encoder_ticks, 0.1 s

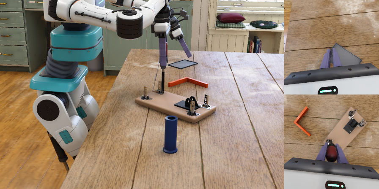R joints 82 31 -77 109 -98 100 81, 430 -106 168, 7 -1 -100, -9 -100 0, 33. L joints 46 73 -61 93 -117 50 -152, 547 463 46, 50 2 -87, 6 -100 1, 11. Torso joints 343. Base. Camera 485 -1640 619, -9 93 -36, 100 10 1
2979,2405,1172,3290,931,3186,2968,33,2571,2873,1360,3108,720,2619,322,11,343,0,0,2048

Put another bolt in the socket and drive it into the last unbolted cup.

2978,2411,1173,3288,934,3187,2962,0,2571,2873,1360,3108,720,2619,322,11,343,0,0,2048
